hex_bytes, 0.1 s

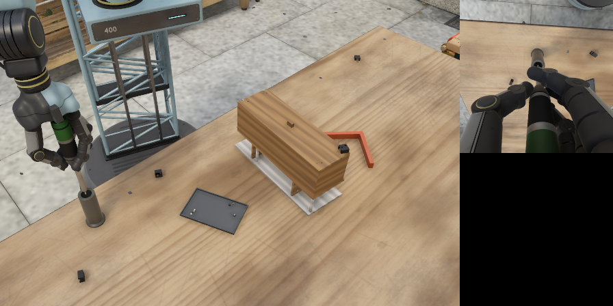R -346 654 648, 10 99 -9, 74 -2 67, 18, tips 0 -17 176, 30 -6 174, 0 25 178, -30 0 177. Base. Camera 1638, 0 71 71, 100 0 0

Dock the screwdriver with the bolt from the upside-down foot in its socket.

802803820800800800F9B800800800800800800800800800800800800800800800
